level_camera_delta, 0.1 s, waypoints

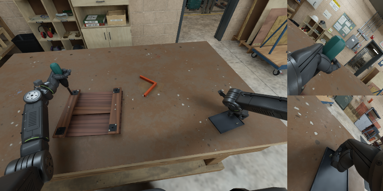R 470 594 371, 0 100 -1, 99 0 15, 0, tips 15 35 89, 16 45 91, 6 37 56, -9 35 49, -18 34 45. L -374 412 530, 80 1 60, 60 9 -80, 0, tips 12 -37 97, 18 -23 94, 6 -33 65, -8 -32 64, -19 -31 62. Base. Camera 596, 0 75 66, 100 0 0

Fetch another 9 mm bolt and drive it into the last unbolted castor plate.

R499501501500500500500t500501499i500499499m500500500r501499500l501498502 L500504500500501500500t511480491i504517484m500499494r500498491l501498488 B500501500
